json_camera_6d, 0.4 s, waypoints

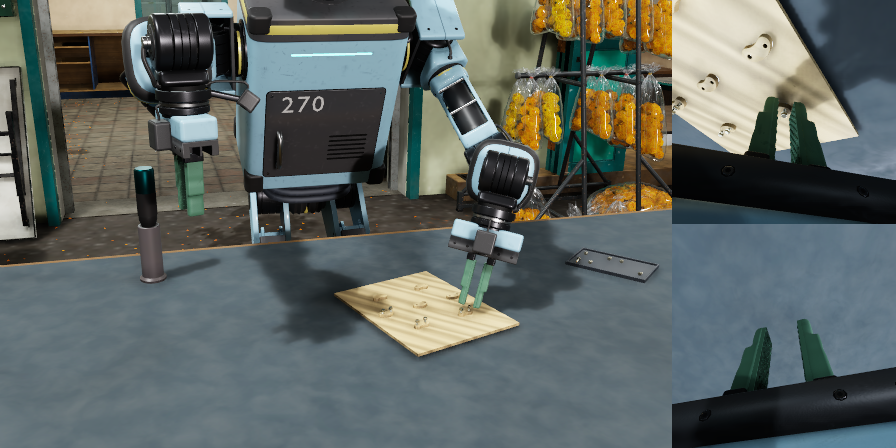R -193 -28 929, 0 95 31, 50 27 -83, 26. L 220 122 1139, -25 97 5, 94 25 -25, 13. Base. Camera 513, 0 -95 -32
{"right": {"position": [-0.193, -0.028, 0.929], "rotation": [0.869, -0.154, 0.470, 0.495, 0.271, -0.826], "gripper": 0.026}, "left": {"position": [0.220, 0.122, 1.139], "rotation": [0.255, 0.016, 0.967, 0.935, 0.250, -0.251], "gripper": 0.013}, "base": [0.000, 0.000, 0.000]}

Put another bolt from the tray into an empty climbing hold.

{"right": {"position": [-0.193, -0.028, 0.929], "rotation": [0.868, -0.154, 0.471, 0.496, 0.271, -0.825], "gripper": 0.026}, "left": {"position": [0.227, 0.101, 1.138], "rotation": [0.190, 0.014, 0.982, 0.947, 0.260, -0.187], "gripper": 0.012}, "base": [0.000, 0.000, 0.000]}
